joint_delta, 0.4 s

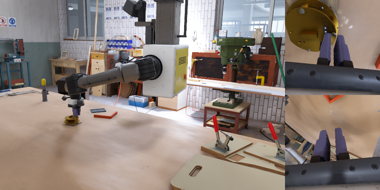R joints 52 60 -39 100 108 -93 54, 489 -324 265, -7 60 -80, -34 -77 -54, 14. L joints 75 17 -95 71 80 -77 -136, 598 70 64, 0 0 -100, -20 -98 0, 10. Torso joints 313. Base. Camera -440 1363 557, 39 -90 -22, -92 -40 1

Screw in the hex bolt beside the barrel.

R495500499501498504497500 L479483532478475484950500 T504
